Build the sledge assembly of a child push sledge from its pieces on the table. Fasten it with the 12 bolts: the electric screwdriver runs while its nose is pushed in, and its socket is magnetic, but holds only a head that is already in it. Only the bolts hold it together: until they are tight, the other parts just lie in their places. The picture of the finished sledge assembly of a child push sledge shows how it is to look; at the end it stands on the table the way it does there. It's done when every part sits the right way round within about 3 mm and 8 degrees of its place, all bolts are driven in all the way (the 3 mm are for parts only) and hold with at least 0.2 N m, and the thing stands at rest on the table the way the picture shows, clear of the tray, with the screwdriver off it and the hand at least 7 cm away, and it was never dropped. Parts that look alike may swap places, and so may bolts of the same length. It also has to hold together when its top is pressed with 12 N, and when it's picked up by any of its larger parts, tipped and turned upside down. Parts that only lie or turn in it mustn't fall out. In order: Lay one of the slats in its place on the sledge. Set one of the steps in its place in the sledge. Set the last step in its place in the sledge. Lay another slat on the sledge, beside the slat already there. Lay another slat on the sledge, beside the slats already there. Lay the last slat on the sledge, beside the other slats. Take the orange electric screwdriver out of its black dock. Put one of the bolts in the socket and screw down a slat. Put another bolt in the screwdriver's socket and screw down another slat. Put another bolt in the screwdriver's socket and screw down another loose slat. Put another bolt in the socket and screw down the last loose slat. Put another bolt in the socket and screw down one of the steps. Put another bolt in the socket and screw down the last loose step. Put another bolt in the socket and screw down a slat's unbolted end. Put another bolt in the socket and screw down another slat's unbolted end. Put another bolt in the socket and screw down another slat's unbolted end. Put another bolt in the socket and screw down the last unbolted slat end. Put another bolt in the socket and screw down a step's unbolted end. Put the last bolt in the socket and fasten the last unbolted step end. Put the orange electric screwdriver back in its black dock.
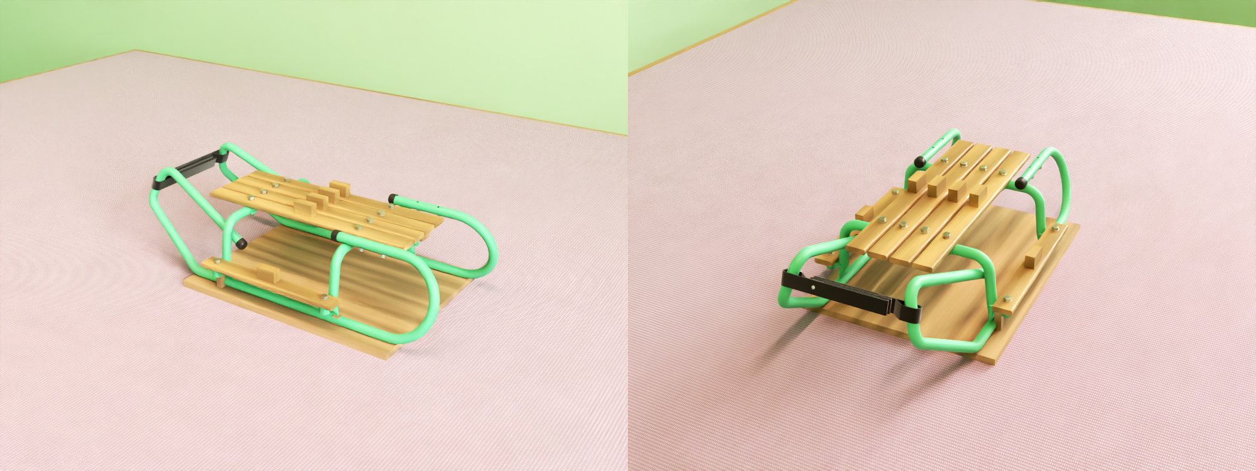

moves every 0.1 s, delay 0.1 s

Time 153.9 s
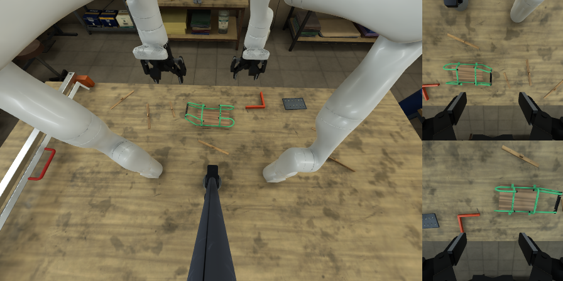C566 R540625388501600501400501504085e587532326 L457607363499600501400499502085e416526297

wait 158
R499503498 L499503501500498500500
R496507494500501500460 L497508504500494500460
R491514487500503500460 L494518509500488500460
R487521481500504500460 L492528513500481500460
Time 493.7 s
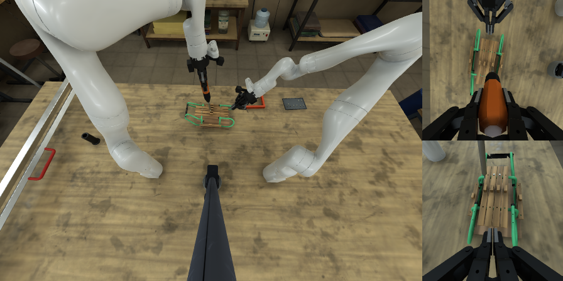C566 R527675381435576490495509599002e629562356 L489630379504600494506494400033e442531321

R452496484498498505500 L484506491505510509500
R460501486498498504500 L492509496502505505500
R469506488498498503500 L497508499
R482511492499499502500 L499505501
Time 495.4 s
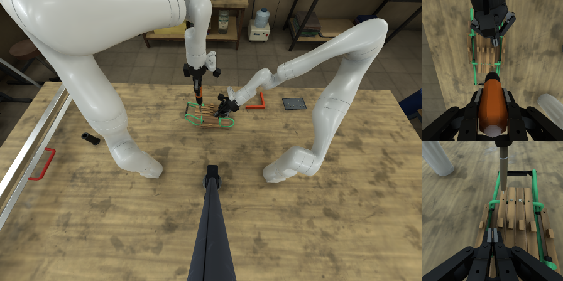C566 R507681374430570484490513599001e621573370 L485634377495600499498499400033e441530319

hold
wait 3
L500499500
hold
hold
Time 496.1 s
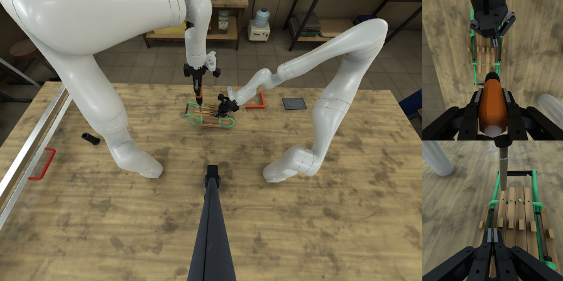C566 R507681374430570484490512599001e621573370 L485634377495600499498499400033e441531319

hold
hold
hold
hold
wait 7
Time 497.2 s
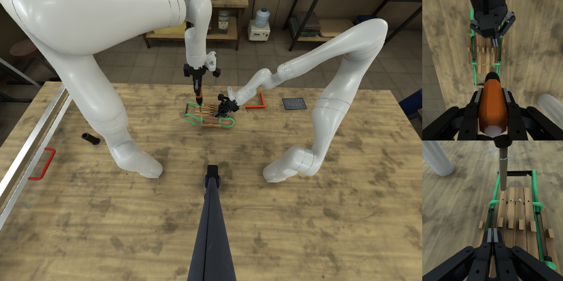C566 R507681374430570484490512599001e621573370 L485634377495600499498499400033e441531319

hold
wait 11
L501500500
L502502500
L503505499
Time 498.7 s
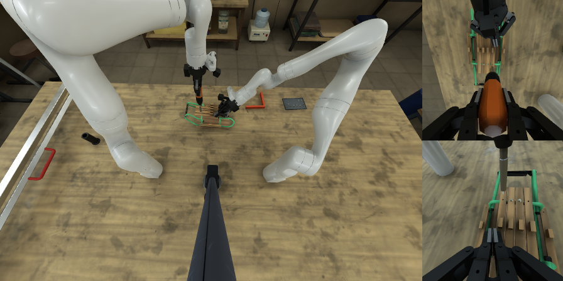C566 R507681374430570484490512599001e621573370 L485635377495600500498499400033e442531319

L503505499
L501504500
L500502501
L500502501
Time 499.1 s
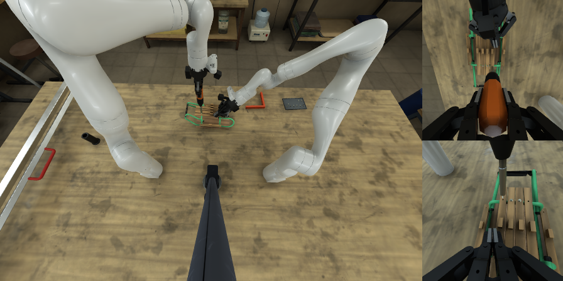C566 R507681374430570484490512599001e621573370 L485637377495600499498499400033e443531320

L500501500
L500501500
hold
hold
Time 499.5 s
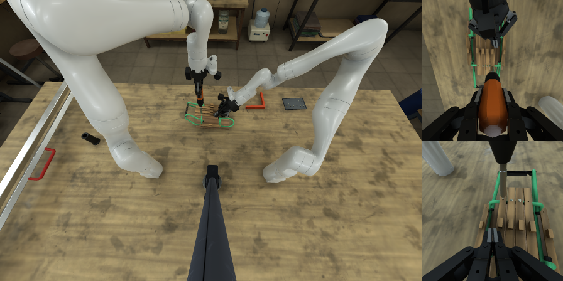C566 R507681374430570484490512599001e621573370 L486638377495600499498499400033e443531320

L500500500
hold
L499500501
hold
hold
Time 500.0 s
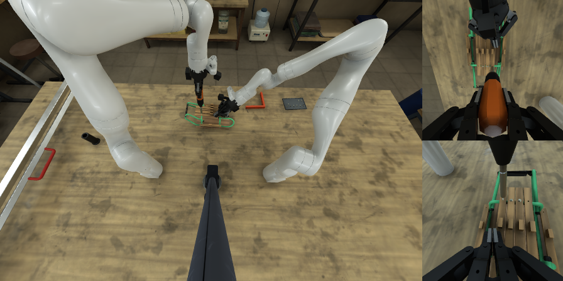C566 R507681374430570484490512599001e621573370 L485638377495600499498499400033e443531320

L500500500
hold
hold
L501501499
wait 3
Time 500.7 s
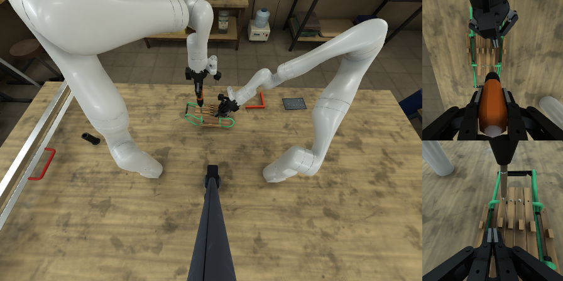C566 R507681374430570484490512599001e621573370 L486638377495600500498500400033e443531320

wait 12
L500499500
L500497499
L501497499
L501496500
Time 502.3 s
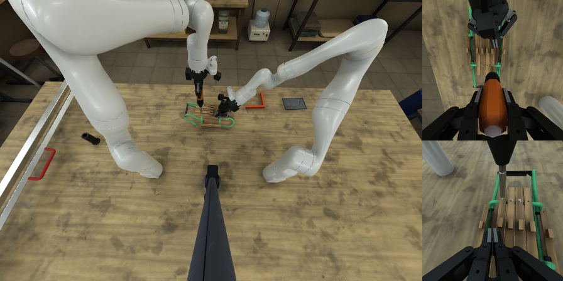C566 R507681374430570484490512599001e621573370 L486638377495600499498499400033e443531320

L501496500
L500497500
hold
L500499500
L500500500
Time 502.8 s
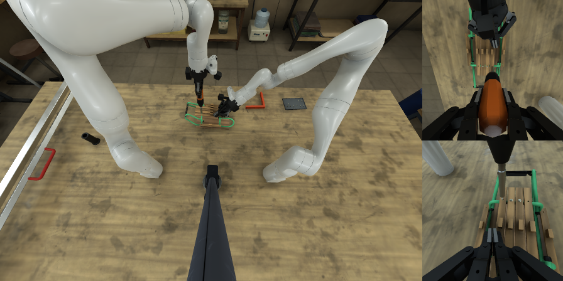C566 R507681374430570484490512599001e621573370 L486638377495600499498499400033e443531320

hold
L500500500
hold
L500500500
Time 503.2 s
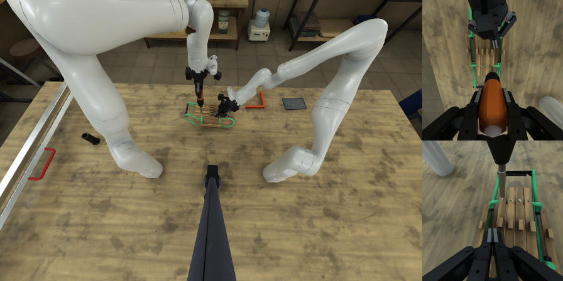C566 R507681374430570484490512599001e621573370 L486638377495600499498499400033e443531320

L500500500
L500501500
L501501500
hold
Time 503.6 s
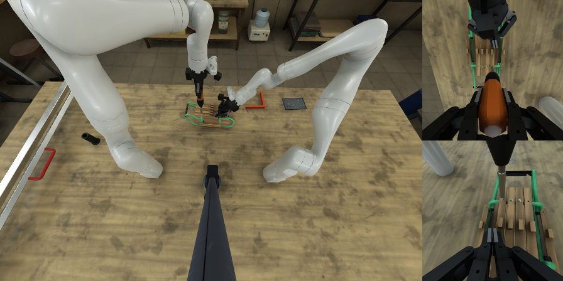C566 R507681374430570484490512599001e621573370 L486638377495600499498499400033e443531320

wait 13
R501504500 L500500500
L500498500
L500497500
L500497501
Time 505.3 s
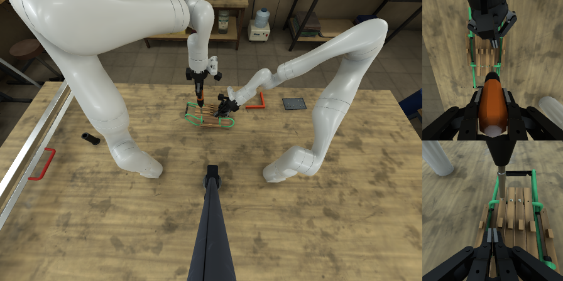C566 R507681374430570485490512599001e621573370 L486638377495600499498499400033e443531320

hold
L500497501
hold
L500499500
hold
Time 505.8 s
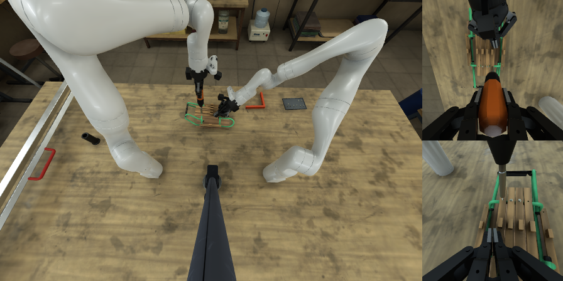C566 R507681374430570485490512599001e621573370 L486638377495600499498499400033e443531320

L499499500
hold
L500499500
L500500500
hold
L500500499
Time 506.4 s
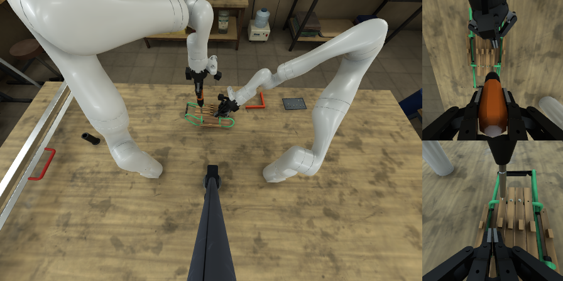C566 R507681374430570485490512599001e621573370 L486638377495600499498499400033e443531320

L500500500
hold
L500500500
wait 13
L500498500
L500497500
L500496500
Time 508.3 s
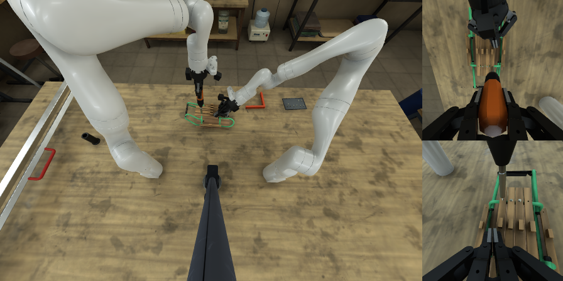C566 R507681374430570485490512599001e621573370 L486638377495600499498499400033e443531320

hold
L500498501
hold
L500499501
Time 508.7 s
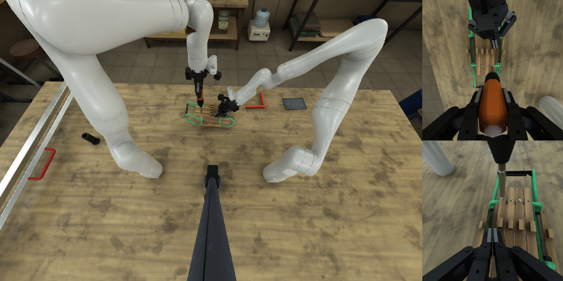C566 R507681374430570485490512599001e621573370 L486638377495600499498499400033e443531320

L500499501
L500500501
L500500500
hold
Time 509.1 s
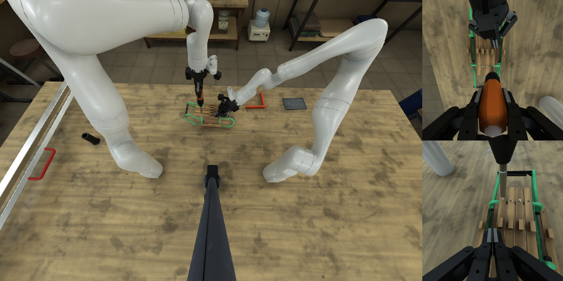C566 R507681374430570485490512599001e621573370 L486638377495600499498499400033e443531320

L501500500
hold
hold
L500500500
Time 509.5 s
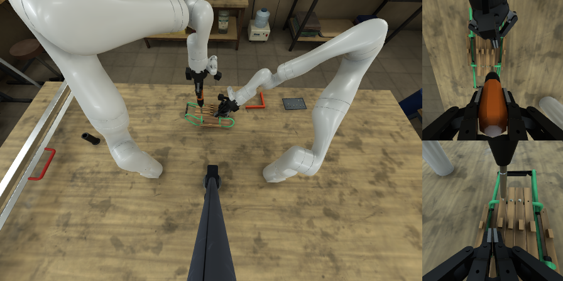C566 R507681374430570485490512599001e621573370 L486638377495600499498499400033e443531320

hold
L499501500
hold
hold
hold
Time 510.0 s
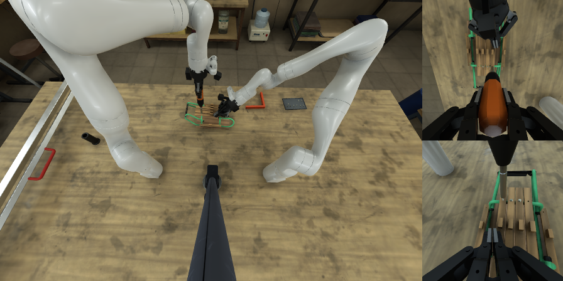C566 R507681374430570485490512599001e621573370 L486638377496600499498499400033e443531320

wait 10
L500499500
L500498500
L500497500
hold
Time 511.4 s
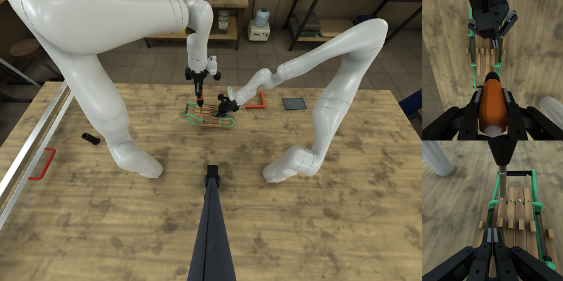C566 R507681374430570484490512599001e621573370 L485638377495600499498499400033e443531320

L500497500
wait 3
L500499500
L500500500
hold
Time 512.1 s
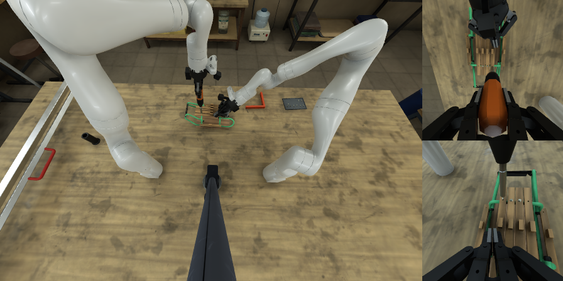C566 R507681374430570484490512599001e621573370 L485638377495600500498499400033e443531320

hold
L501500500
hold
L500500499
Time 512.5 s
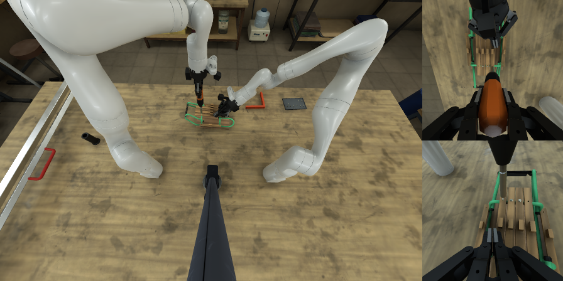C566 R507681374430570484490512599001e621573370 L486638377495600499498499400033e443531320

hold
L500500500
L500500500
hold
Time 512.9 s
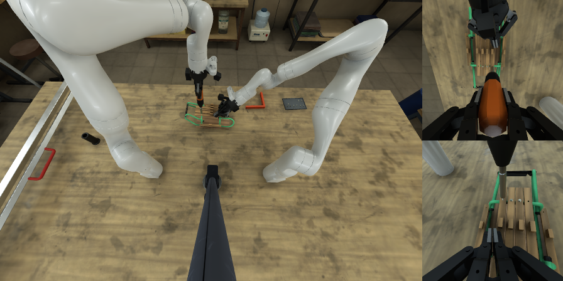C566 R507681374430570484490512599001e621573370 L486639377495600500498500400033e443531320

hold
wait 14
L500500501
L500501501
L500502501
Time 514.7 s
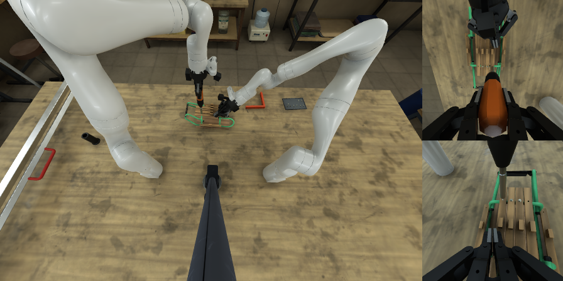C566 R507681374430570484490512599001e621573370 L486639377495600499498499400033e443531321

L500502501
L500503500
L500503500
L501504500
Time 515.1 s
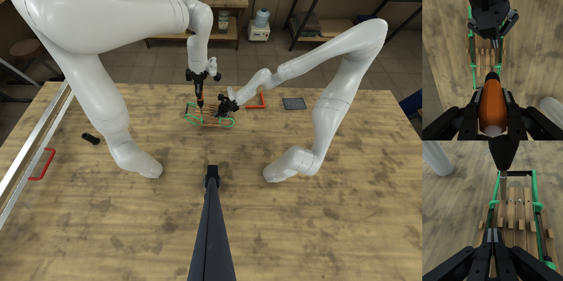C566 R507681374430570484490512599001e621573370 L486640377495600499498499400033e443531321

L501504500
L500504500
hold
hold
